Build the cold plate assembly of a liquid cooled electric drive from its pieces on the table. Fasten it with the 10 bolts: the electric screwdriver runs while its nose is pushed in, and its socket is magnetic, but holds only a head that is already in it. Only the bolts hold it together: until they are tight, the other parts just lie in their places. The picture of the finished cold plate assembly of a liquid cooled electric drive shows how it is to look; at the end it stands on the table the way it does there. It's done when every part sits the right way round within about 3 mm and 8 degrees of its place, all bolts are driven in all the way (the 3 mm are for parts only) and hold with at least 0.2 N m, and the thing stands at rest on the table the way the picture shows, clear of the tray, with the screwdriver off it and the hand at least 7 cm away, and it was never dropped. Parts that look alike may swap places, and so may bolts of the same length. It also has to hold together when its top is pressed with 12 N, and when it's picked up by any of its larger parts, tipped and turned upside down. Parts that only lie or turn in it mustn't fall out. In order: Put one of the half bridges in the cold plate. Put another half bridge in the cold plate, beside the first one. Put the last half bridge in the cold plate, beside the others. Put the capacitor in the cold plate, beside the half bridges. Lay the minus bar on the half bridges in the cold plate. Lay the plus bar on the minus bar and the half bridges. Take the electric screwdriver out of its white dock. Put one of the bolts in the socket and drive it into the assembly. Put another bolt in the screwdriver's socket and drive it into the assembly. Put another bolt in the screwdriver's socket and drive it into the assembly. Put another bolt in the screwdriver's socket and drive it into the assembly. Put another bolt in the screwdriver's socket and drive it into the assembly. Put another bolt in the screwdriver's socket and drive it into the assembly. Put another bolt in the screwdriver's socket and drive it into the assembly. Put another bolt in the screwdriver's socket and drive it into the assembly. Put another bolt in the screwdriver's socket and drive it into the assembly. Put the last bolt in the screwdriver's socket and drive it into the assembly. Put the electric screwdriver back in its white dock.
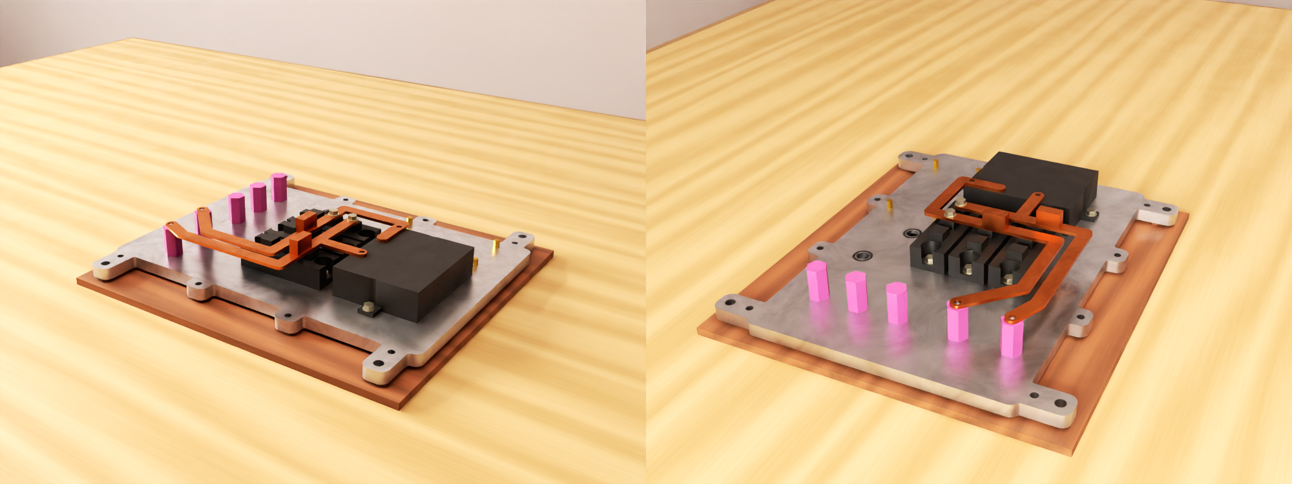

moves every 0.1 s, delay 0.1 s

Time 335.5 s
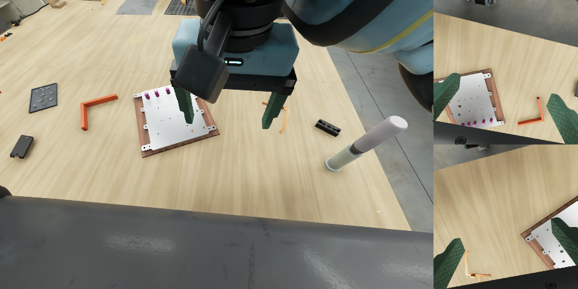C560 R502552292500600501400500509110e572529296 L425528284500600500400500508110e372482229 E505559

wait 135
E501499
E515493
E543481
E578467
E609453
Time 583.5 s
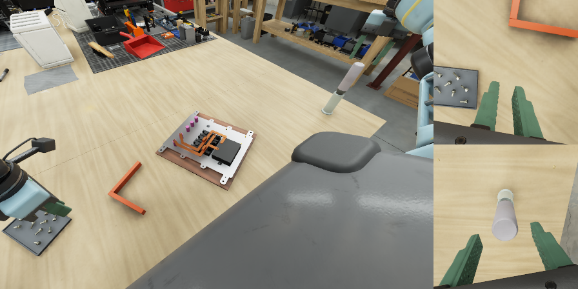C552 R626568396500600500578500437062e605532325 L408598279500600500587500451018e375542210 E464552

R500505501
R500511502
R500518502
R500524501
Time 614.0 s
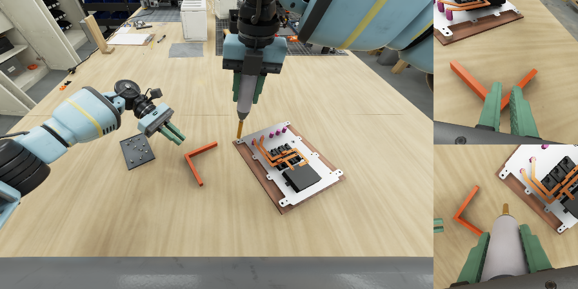C552 R523563334499600500599501483036e588523295 L461606336564568464457492410015e392563287 E500552

R548502509 L447510507514497531496
R549502509 L447510507514496531495e478474490
R549502509 L449511506515496530500
R547503508 L452510506515496528500
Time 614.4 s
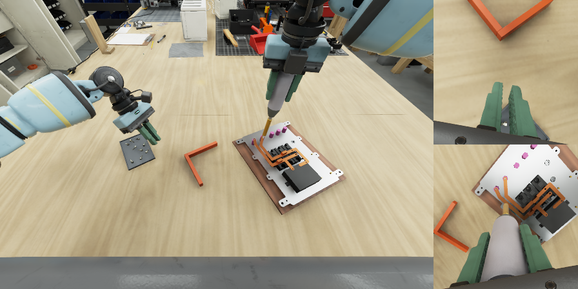C552 R544564338499600500599501483036e601526289 L438611339528595485466495406010e383553282 E500552

R541507507 L459514505512496524500
R534511506 L469519505509497518500
R523516505 L481523504506499511500
R511520502 L491521502503500505500
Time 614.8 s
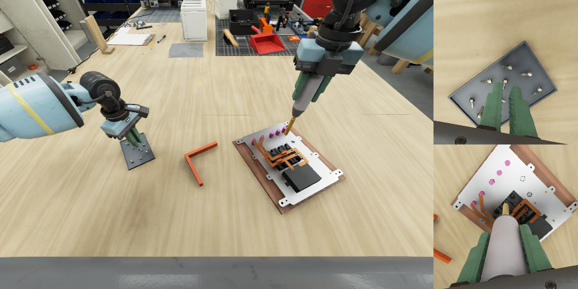C552 R559569341499600500599501483036e609530285 L424618341501600499470500404010e379552280 E500552

R503521500 L497514500
R500521500
R499516500
R499510499
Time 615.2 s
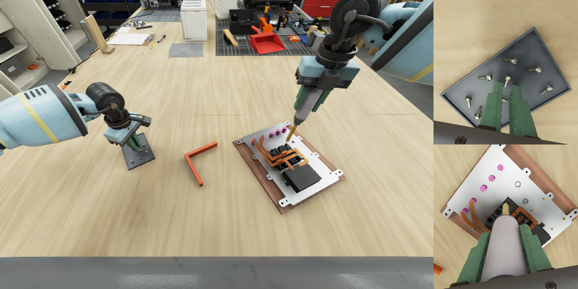C552 R560578341500600500599500483036e611534284 L424622341500600500470500405010e380553280 E500552

R500505499 L500500500
R501504499
R500503500
R500501500
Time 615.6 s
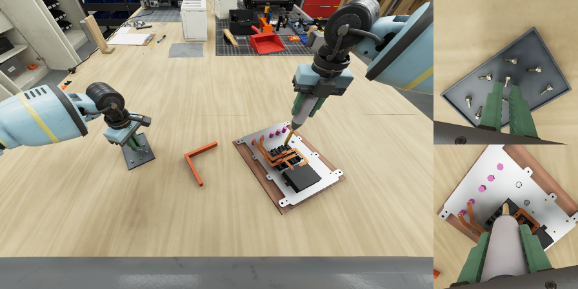C552 R560581341500600500599500483036e611535284 L424622342500600500470500405010e380553280 E500552

hold
hold
hold
hold
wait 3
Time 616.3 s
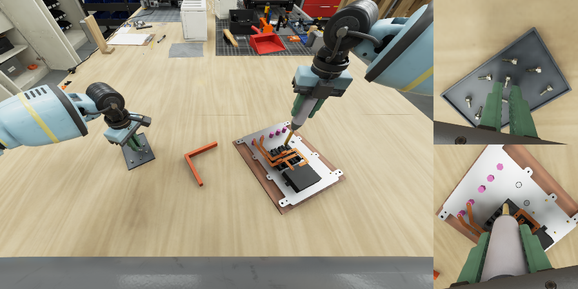C552 R560581341500600500599500483036e611535284 L424622341500600500470500405010e380553280 E500552

hold
hold
hold
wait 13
R500500499e500497499 L500502499
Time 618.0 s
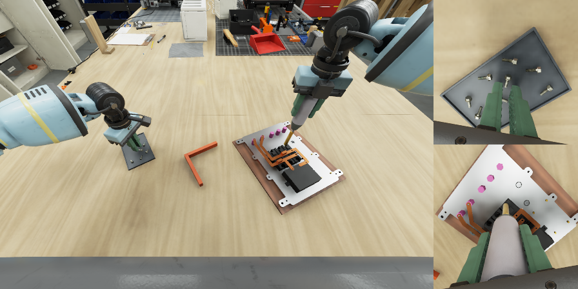C552 R560581341500600500599500483036e611535284 L424622341500600500470500405010e380553280 E500552

R500502499 L500504499
R500503500 L500505500
L499508499
R500499500 L500505501
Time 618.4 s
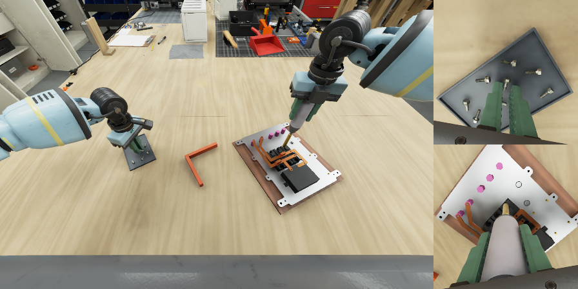C552 R560585341500600500599500483036e611537284 L424626342500600500470500405010e380555280 E500552

L500505500
L500503500
hold
L500501500500499500490
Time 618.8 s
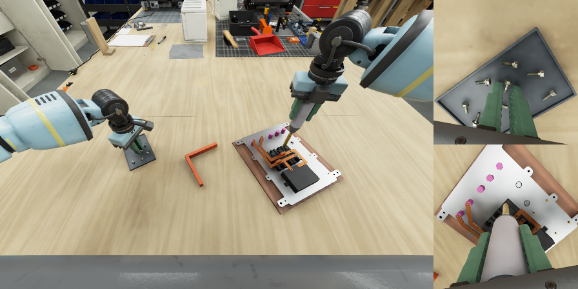C552 R560585341500600500599500483036e611537284 L424627342500600500470500405010e381556281 E500552

hold
L500501500500500500500
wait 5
L500499500
L500494500
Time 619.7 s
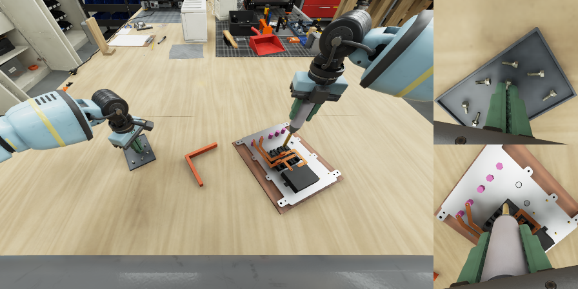C552 R560585341500600500599500483036e611537284 L424627342500600500471500404003e381556280 E500552

L500489501
L500488500
L500491500
L500495500
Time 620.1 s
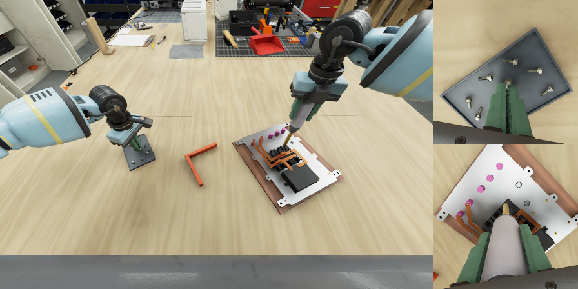C552 R560585341500600500599500483036e611537284 L424623342500600500471500404003e380554280 E500552

hold
hold
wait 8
R500500500 L500494500
R500502500 L501487500499500499500
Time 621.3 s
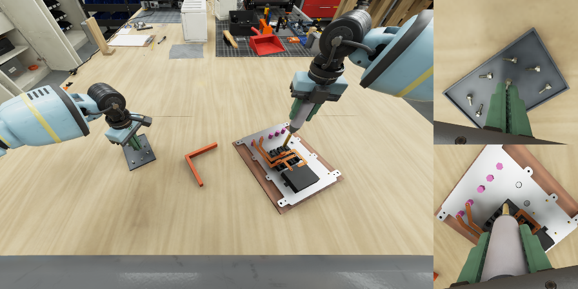C552 R560585341500600500599500483036e611537284 L424623342500600500471500404003e380553280 E500552

R500503500 L512482498496501493500
R500503499 L529483496492503485500
R500502499 L543487495489504479500
R500503500 L550491494487505475500
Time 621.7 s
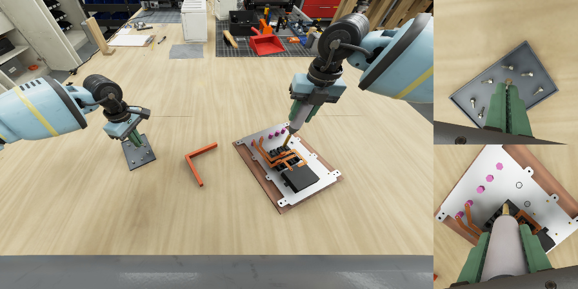C552 R560586341500600501599500483036e612538284 L435615341519598489467496406003e383554283 E500552

R500504500 L553494493486505474500
R500506500 L554495493487504473500
L555495493487504473500
L554494492488503472500
